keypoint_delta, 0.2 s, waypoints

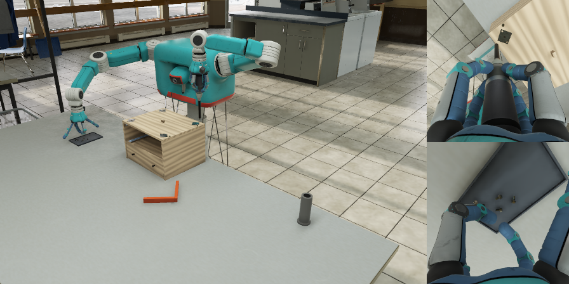R -696 784 1763, 1 100 0, 72 0 -69, 8, tips 0 -11 111, 96 0 108, 0 11 111, -92 0 112. L -63 476 1544, -2 100 0, -57 -2 -82, 22, tips 0 16 122, 17 0 122, 0 -20 122, -19 0 122. Base. Camera 1588, 0 43 90, 100 0 0

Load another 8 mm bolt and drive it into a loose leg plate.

R500500500497500503503500496t500500500i500500500m500500500r496500496 L502506499508500512491499488t499475483i466507474m495530480r537507471 B500500500
